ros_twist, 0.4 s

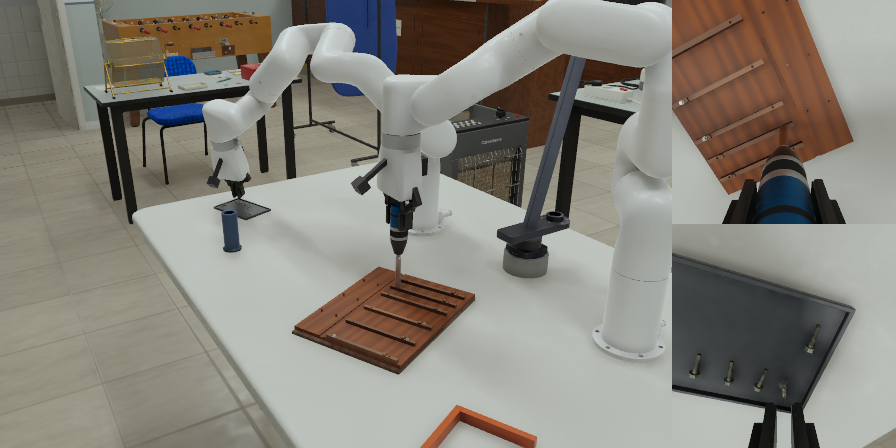R 409 -779 44, -21 -14 -97, 57 -82 0, 10. L 322 -44 190, 1 -1 -100, 0 -100 1, 37. Camera 1018 978 688, -44 -81 -39, -88 48 -3

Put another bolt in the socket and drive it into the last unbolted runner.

right_twist: {linear: {x: -0.002, y: 0.001, z: -0.018}, angular: {x: 0.01, y: -0.02, z: 0.11}}
right_gripper: {position: 0.010}
left_twist: {linear: {x: 0.000, y: 0.000, z: 0.000}, angular: {x: 0.00, y: 0.00, z: 0.00}}
left_gripper: {position: 0.027}
